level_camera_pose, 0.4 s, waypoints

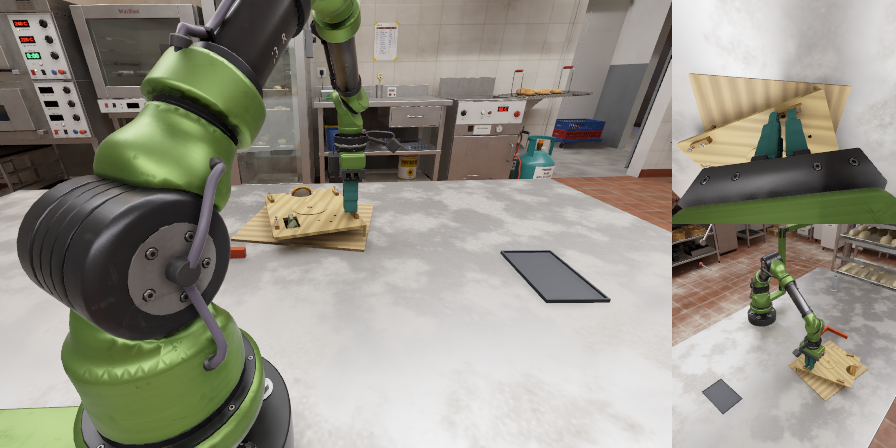R 28 256 642, 0 100 0, 8 0 -100, 11. Camera 314, -1 43 90, 100 1 0
R507564410500600500508500400011

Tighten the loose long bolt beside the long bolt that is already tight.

R507564410500600501559500419011
